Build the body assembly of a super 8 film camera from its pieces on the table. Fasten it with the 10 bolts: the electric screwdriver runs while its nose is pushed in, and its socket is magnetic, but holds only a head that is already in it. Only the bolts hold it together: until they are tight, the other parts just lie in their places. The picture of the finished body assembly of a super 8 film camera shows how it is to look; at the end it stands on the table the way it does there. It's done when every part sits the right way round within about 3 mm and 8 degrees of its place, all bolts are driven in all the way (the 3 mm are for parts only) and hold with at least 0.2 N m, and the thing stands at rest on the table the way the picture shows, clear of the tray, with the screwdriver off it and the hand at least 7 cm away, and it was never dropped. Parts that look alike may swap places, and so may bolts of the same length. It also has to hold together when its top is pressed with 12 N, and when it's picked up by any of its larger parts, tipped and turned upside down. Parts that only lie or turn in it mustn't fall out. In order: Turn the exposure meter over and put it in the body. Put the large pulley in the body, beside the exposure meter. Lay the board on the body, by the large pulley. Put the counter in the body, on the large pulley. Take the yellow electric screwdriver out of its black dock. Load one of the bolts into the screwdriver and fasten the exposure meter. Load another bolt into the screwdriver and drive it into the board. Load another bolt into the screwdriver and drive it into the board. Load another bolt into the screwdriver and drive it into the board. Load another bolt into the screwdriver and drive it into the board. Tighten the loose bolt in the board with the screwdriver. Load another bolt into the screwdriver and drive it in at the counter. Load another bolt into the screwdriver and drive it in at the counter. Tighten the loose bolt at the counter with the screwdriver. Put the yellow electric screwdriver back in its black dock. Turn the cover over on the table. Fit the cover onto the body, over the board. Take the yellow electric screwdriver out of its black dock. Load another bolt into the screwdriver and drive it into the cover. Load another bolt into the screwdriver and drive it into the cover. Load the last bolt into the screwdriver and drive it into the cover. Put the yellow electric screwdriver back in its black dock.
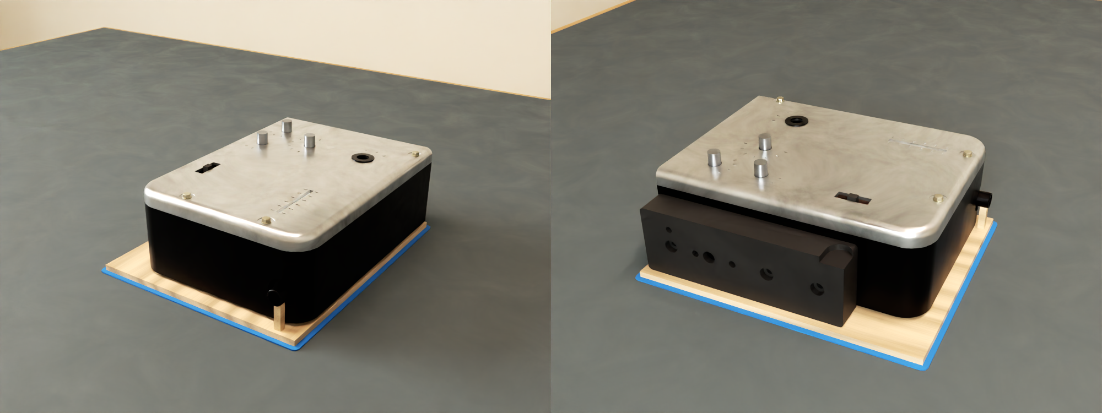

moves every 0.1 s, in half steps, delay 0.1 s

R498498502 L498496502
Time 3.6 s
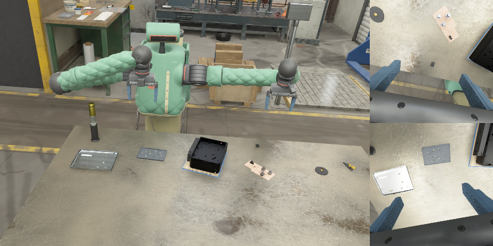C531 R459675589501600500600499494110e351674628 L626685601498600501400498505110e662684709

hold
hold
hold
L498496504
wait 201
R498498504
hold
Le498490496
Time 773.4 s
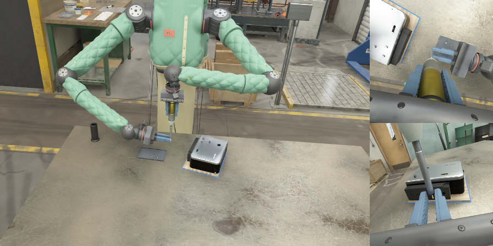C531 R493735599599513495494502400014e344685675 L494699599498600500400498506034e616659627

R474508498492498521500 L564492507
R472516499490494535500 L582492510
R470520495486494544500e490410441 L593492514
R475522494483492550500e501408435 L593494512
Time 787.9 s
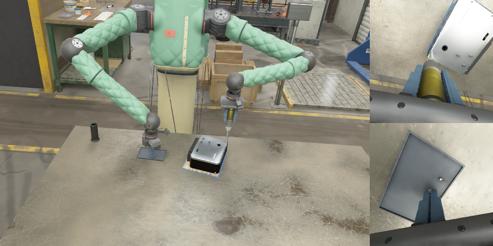C531 R469761593500600499557500418002e374629626 L568708606499600501400499505034e672645677

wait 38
L497504504
R500494500 L497502504
R500488500499500496500 L497498504
R504476503500504490500 L493488503
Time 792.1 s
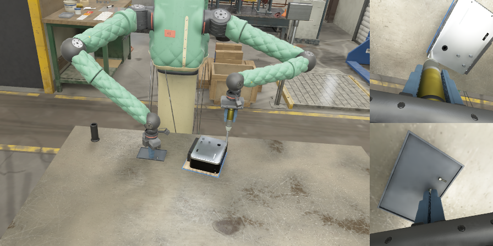C531 R469760593500600499557500418002e374629626 L568708606499600501400499505034e672645677

R507468505501508482500 L487482504
R515464509501514470500 L471476501
R518464511501518458500 L452466498
R522466512502522450500 L432472495
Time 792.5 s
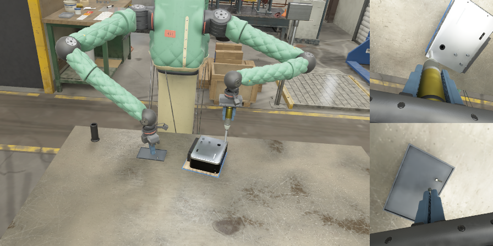C531 R471754593516599499549491414002e366629630 L565705606499600500400499506034e671646674

R525472510505524444500e434550556 L416482494
R527478511510524441500 L406488492
R528480513510522441500 L402490492
R526480513512520443500 L402490494e428526423
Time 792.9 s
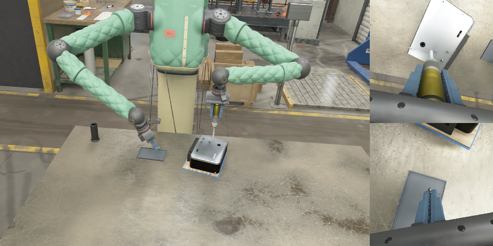C531 R477749595553585498528481406002e350637642 L547702605499600501400499505034e661650662

R526478513514520443500e459600572 L400488493
R522478512516518444500e470602570 L404490492
R520478512516516444500e480612574 L402494494
R519478509517514444500e492618574 L408490495
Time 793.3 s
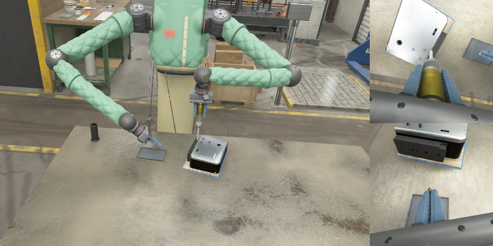C531 R482745597581558497508484402002e341654657 L526701602499600501400499505034e646655647

R517478509517512444500e505616570 L412486493
R521480508516510450500 L414488494
R525480506515508456500 L412490495
R526484504512504467500 L426492494
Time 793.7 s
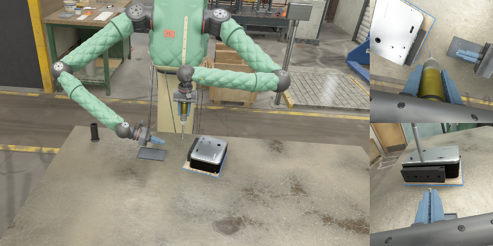C531 R486741599596526495496496400002e339675671 L507699601499600501400499506034e629659634

R528490505506502479500 L440494494
R524494504502502488500e523530498 L460496495
R520496503 L476498498e472502485
R512496502500500500500 L490496500
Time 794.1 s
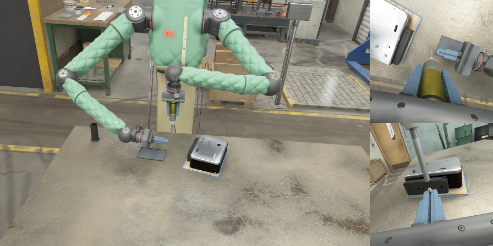C531 R490739599599512494494501400002e343687677 L495699599499600501400499506034e616661628

R506496503
hold
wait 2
L502496502
hold
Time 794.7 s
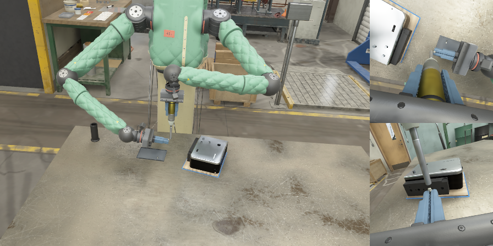C531 R491739599599513494494501400002e344687676 L494699599499600501400499506034e615660627

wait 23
R506498501
R510498502
R516496503
R516494503
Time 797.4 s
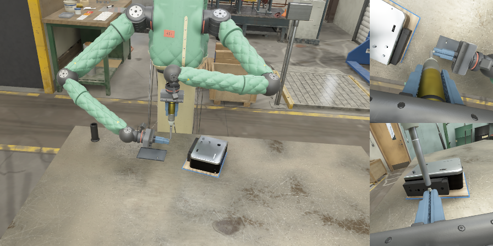C531 R492739599599513495494501400002e344687676 L494699599499600500400499506034e615660627

R512496502
R506496501
R502494502
R502490502
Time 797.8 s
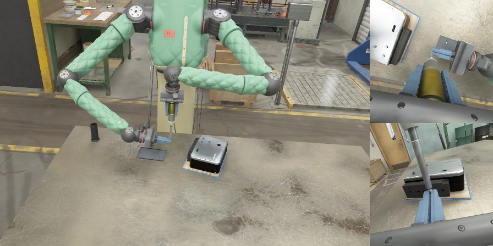C531 R494739599599513495494501400002e345688675 L494699599499600501400499506034e615660627

R502488502
R502486500
R502486500
R502484500
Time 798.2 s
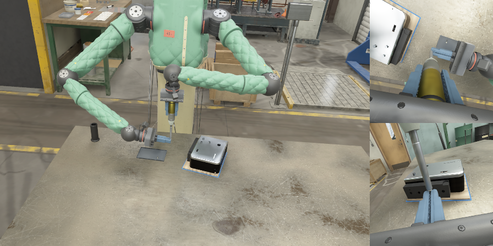C531 R494737599599513494494501400002e345687674 L494699599499600501400499506034e615660627

R502486502
R502488502
R504490503
hold
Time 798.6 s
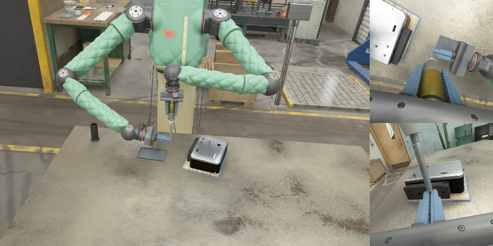C531 R494736599599513494494501400002e344686674 L494698599499600501400499505034e615660626

hold
hold
hold
hold
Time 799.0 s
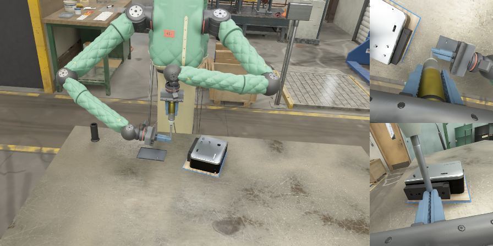C531 R494736599599513494494501400002e344686674 L494698599499600501400499505034e615660626

hold
hold
hold
hold
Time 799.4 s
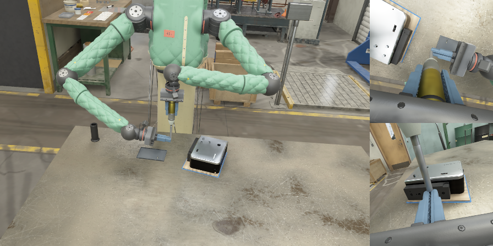C531 R494736599599513494494501400002e344686674 L494698599499600501400499505034e615660626

R502494502500500498514
R502494502500500498512
hold
hold
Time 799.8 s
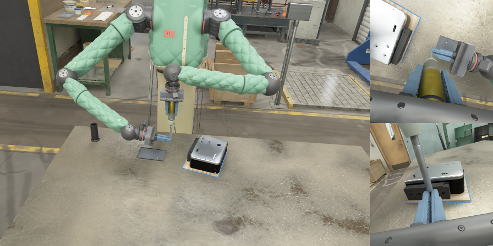C531 R494736599599513494494502400014e344686674 L494698599499600500400499505034e615660626

hold
hold
hold
hold
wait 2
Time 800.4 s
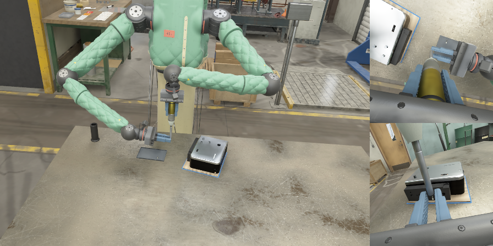C531 R494735599599512494494502400014e344686675 L494699599499600501400499506034e615661627

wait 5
R498498502 L504494501
R492498501 L510492502
R479500503497498504500 L523490498
R467504505492498511500 L536490490
R454510507483496519500 L551490476
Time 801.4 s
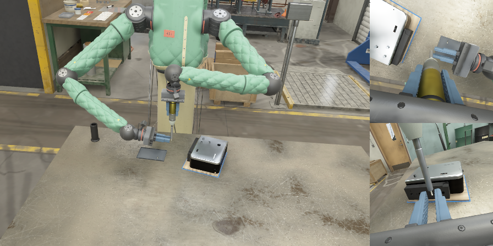C531 R491736599599513495495501400014e343685675 L496699599499600500400499506034e617660628

R444514509473492528500 L563492464
R438516510463486538500 L571494453
R436518509458482546500 L572496445
R442520507457478550500e482412464 L573498441e535482518
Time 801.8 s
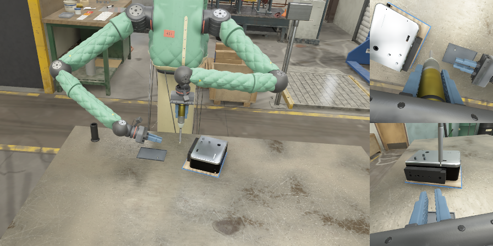C531 R480739600595531496502481402014e335673674 L508698591499600501400499506034e626658632

R449522504459474552500e491430466 L575500438
R460522499461470552500 L572502443
R470520497463468551500 L560506455
R481516493465464549500 L546508469
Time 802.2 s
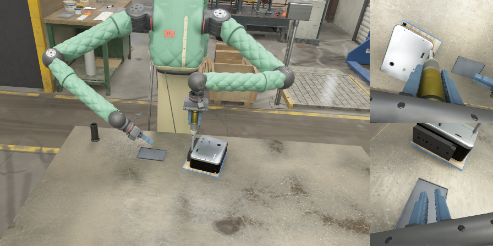C531 R469744601578562497530458414014e332655668 L523699578499600501400498506034e634654637

R489518490469460552500 L530512481
R503518484473456552500 L516510490
R514516478475454553500 L507506497
R526518476482454550500 L502502500
